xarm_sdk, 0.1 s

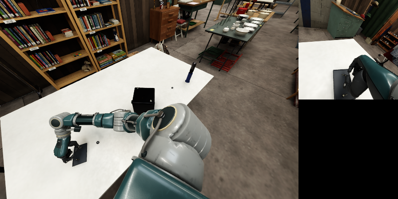R 516 25 64, -18 2 -98, -22 97 6, 2, tips 17 34 106, 18 59 107, 6 43 72, -10 40 64, -21 39 58. Base. Head -64 52. Camera 87 -69 714, 27 -55 -79, -90 -44 0
arm.set_servo_cartesian([515.5, 25.4, 64.0, 176.3, -10.0, -166.6])
arm.set_gripper_position(20)
arm.move_thumb(17.4, 33.6, 105.7)
arm.move_index(18.4, 58.5, 107.4)
arm.move_middle(5.9, 43.2, 71.7)
arm.move_ring(-9.9, 40.5, 64.1)
arm.move_little(-21.3, 39.4, 57.8)
base.move(0.0, 0.0, 0.0)
head.move(-63.8, 52.1)

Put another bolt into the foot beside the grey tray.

arm.set_servo_cartesian([520.3, 39.9, 40.3, 175.9, -5.5, -159.0])
arm.set_gripper_position(14)
arm.move_thumb(17.4, 34.7, 106.6)
arm.move_index(18.3, 59.2, 107.4)
arm.move_middle(5.9, 43.3, 73.3)
arm.move_ring(-9.9, 40.5, 65.4)
arm.move_little(-21.1, 39.5, 59.1)
